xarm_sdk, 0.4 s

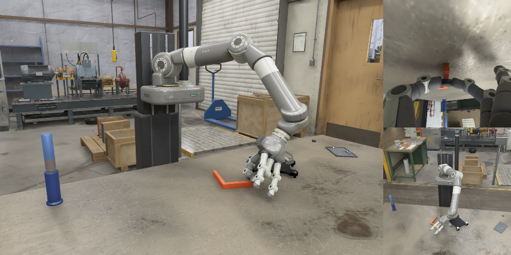R 661 38 27, -12 -59 -80, 94 -32 10, 18, tips 0 -22 158, 30 110 168, 0 19 160, -30 111 168. Base. Camera 1361 -598 426, -85 48 -22, 49 87 0
arm.set_servo_cartesian([660.7, 38.3, 27.0, 173.0, 36.6, 67.1])
arm.set_gripper_position(99)
arm.move_thumb(0.0, -22.4, 157.7)
arm.move_index(30.3, 110.4, 167.6)
arm.move_middle(0.0, 18.7, 159.6)
arm.move_ring(-30.3, 110.6, 167.6)
base.move(0.0, 0.0, 0.0)

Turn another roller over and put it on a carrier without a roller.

arm.set_servo_cartesian([660.0, 38.7, 19.5, 169.8, 44.2, 64.4])
arm.set_gripper_position(16)
arm.move_thumb(0.0, -20.6, 157.0)
arm.move_middle(0.0, 15.5, 158.2)
arm.move_ring(-30.3, 111.4, 167.1)
base.move(0.2, 0.0, 0.0)
